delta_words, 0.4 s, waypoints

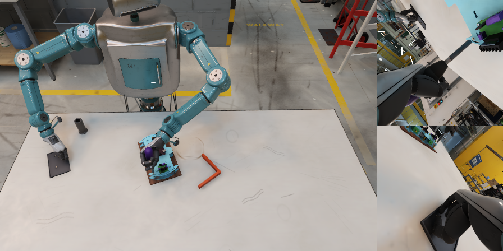R -639 1149 750, -3 99 -13, 68 -7 -73, 4, tips 18 33 106, 18 61 108, 7 44 74. L -168 972 567, 7 16 -98, 99 -15 4, 0, tips 36 -65 102, 20 -35 72, 6 -34 70. Base. Camera 1148, -1 77 64, 100 1 0

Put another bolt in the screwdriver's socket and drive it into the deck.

R down 2 tipaway 0 close 3t500501500i500498499m500500499 L right 0 tipaway 0t497494496i502489483m499491487 B500500500
